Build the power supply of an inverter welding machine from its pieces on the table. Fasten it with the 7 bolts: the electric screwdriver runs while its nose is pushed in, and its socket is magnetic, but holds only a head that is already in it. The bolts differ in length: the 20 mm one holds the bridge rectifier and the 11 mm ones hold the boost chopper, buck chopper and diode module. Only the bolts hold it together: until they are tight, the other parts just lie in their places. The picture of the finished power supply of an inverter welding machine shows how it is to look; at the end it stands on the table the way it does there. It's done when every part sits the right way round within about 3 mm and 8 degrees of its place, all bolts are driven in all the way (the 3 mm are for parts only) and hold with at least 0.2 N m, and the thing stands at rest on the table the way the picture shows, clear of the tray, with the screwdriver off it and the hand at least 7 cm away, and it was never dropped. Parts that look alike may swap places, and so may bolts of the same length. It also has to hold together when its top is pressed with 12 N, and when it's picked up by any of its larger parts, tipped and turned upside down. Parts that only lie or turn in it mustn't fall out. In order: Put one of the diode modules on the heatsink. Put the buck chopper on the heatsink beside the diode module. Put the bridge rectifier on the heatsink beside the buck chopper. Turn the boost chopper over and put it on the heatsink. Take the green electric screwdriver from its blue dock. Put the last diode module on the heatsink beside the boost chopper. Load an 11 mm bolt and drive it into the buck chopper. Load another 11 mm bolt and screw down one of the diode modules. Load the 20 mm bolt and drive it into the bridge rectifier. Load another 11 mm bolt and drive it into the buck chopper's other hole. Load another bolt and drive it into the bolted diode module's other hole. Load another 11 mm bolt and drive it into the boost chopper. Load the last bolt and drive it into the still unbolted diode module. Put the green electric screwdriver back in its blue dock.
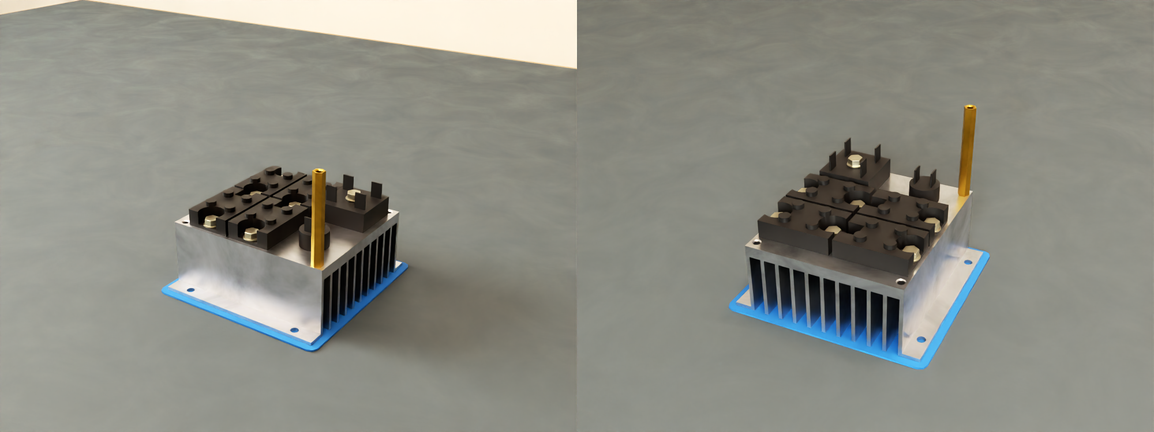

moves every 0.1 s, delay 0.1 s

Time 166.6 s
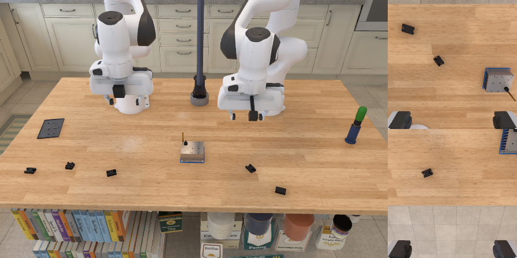C537 R444637470500600500600500497080e423556585 L547645459500600500400500503080e591559565

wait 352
R500500500500500500470
R498506500500499500500
R494515500500498500500
R490527500500496500500
R488534500500494500500
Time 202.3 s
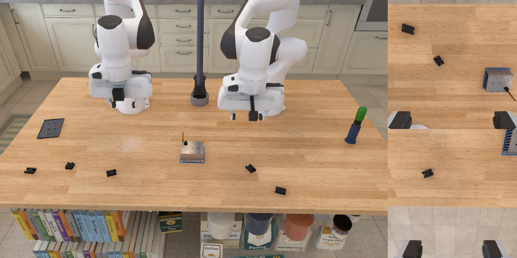C537 R442641470500600500600500499052e423556584 L547645459500600500400500503080e591559565

R487540501500494500500
R486543500500494500500
R485545499500493500500
R485544498499493500500
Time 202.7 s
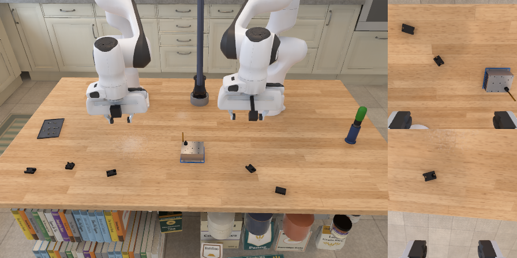C537 R436661470500600501599500510050e423557576 L547645459500600500400500503080e591559565

R484544497499493500500
R482545496500493500500
R481546497500493500500
R481546499499493500500
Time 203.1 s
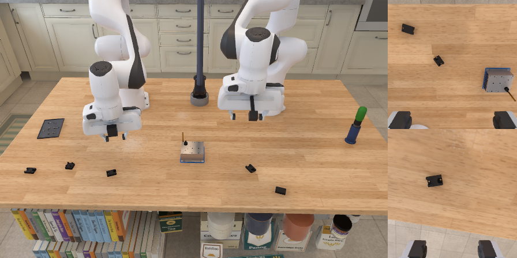C537 R428680469500600501598500521050e422561564 L547645459500600500400500503080e591559565

R482546501499494500500
R482546501499494500500
R485542501499494500500
R489538501500495500500
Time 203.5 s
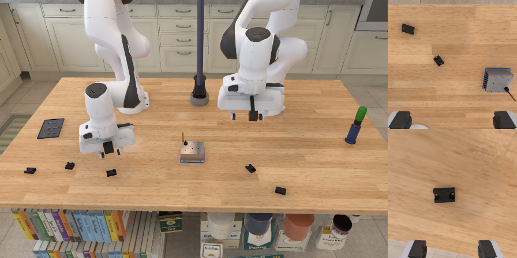C537 R422697469500600501596500529050e421565554 L547645459500600500400500503080e591559565

R494529500500497500500
R497521500
R498511500
hold
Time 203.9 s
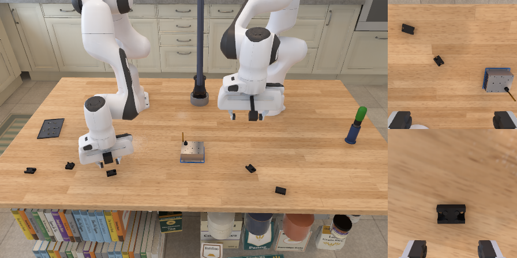C537 R419709469500600501594499533050e419572544 L547645459500600500400500503080e591559565

R500500500
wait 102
R500503500
R499508500
R499513501
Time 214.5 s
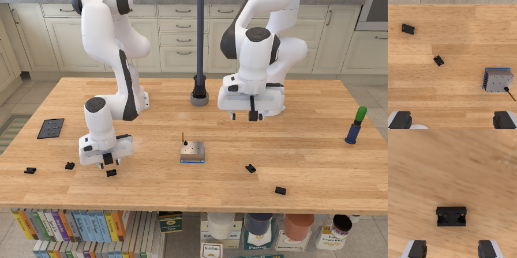C537 R419710469500600501595500533050e419572543 L547645459500600500400500503080e591559565

R499516501
R500517501
R499516501499500500500
R499513501
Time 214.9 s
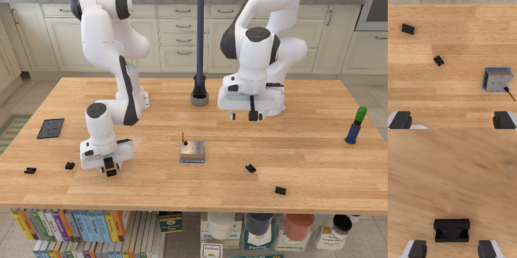C537 R419716470500600501595500533050e419576539 L547645459500600500400500503080e591559565

R500509501
R501505500
hold
hold
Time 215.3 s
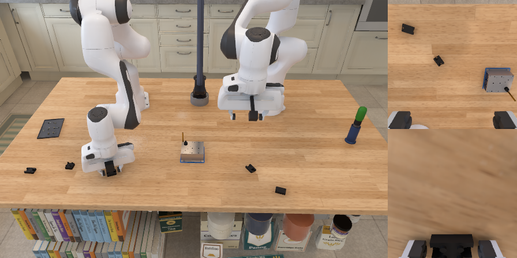C537 R419720470500600500595500533050e419578537 L547645459500600500400500503080e591559565

R500500500500500500482
hold
hold
hold
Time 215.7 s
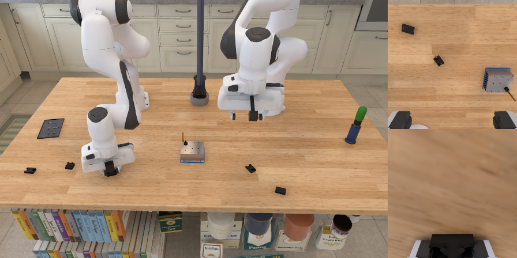C537 R419720470500600500595500533038e419578537 L547645459500600500400500503080e591559565

hold
hold
R500500500500500500490
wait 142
R500499500
R501495500
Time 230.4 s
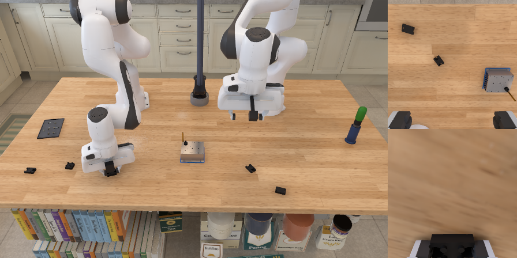C537 R419720470500600500595500533038e419578537 L547645459500600500400500503080e591559565

R502490501500501500500
R509485503500506500500
R517482506500511500500
R528481510500517500500
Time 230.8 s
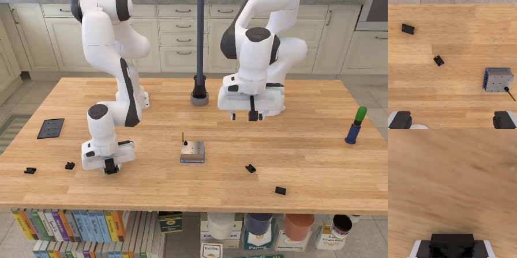C537 R420716470500600500596500529038e420575540 L547645459500600500400500503080e591559565

R536482513501523500500
R543485513501527500500
R545488510501528500500
R547491510501528500500
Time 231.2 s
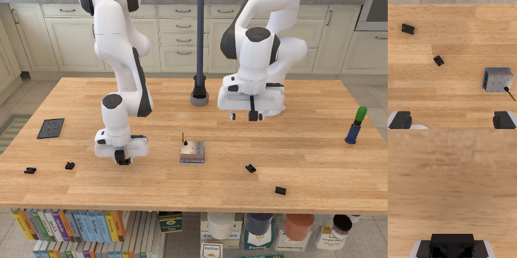C537 R437708476500600500600500491038e430569549 L547645459500600500400500503080e591559565

R548492511500528500500
R549493512500528500500
R548493511500528500500
R549493511500528500500
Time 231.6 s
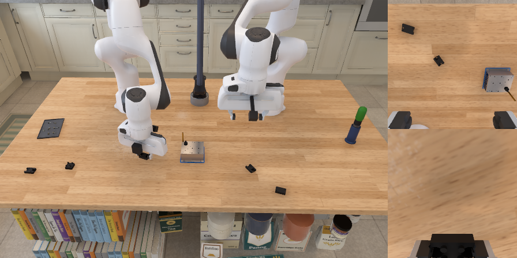C537 R455705480500600500589500455038e436568553 L547645459500600500400500503080e591559565

R549494512500528500500
R549495513500528500500
R548495513500529499500
R548495515500529499500
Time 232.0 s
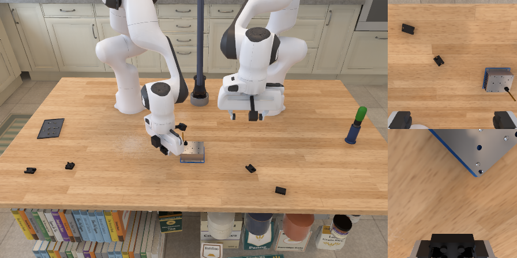C537 R478702485500600500558500419038e446568558 L547645459500600500400500503080e591559565

R549495515500529500500
R547496514500528500500
R543499511500526499500
R534504509500521499500e524508509
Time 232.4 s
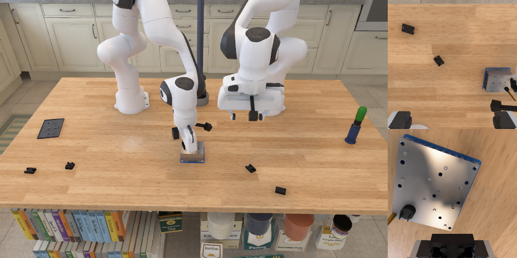C537 R499700491500600500518500402038e454570561 L547645459500600500400500503080e591559565

R525507507500515500500e529511514
R514509504500509500500e524510512
R505509501499504500500
R500507500
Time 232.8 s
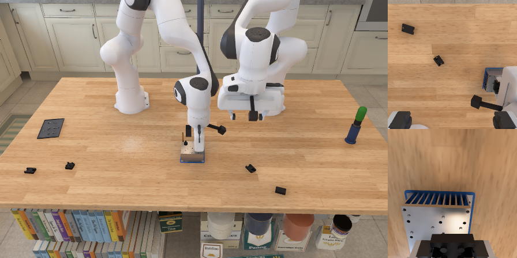C537 R508703493500600500498500400038e464574565 L546645459500600500400500503080e591559565

L500500500
R500500500500500500500
R499500500500501500500
hold
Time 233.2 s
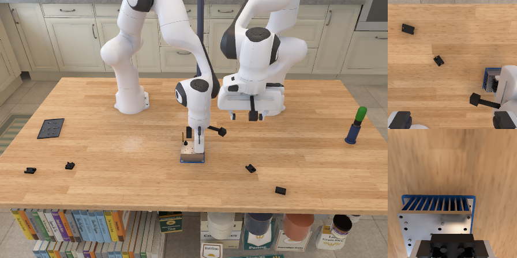C537 R508705493500600500498500400038e464574565 L547645459500600500400500503080e591559565

R500500500
hold
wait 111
R499501500e504501503
R499502500
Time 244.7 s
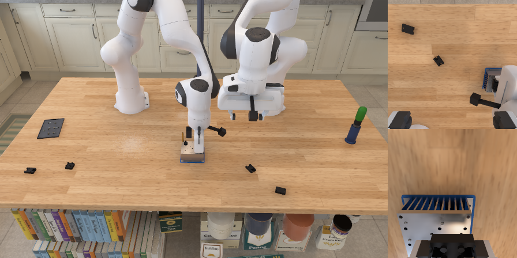C537 R507705493500600500497500400038e464574565 L547645459500600500400500503080e591559565

R500504500e507504503
R500506500
R500508501500500501500e508505502
R499507500
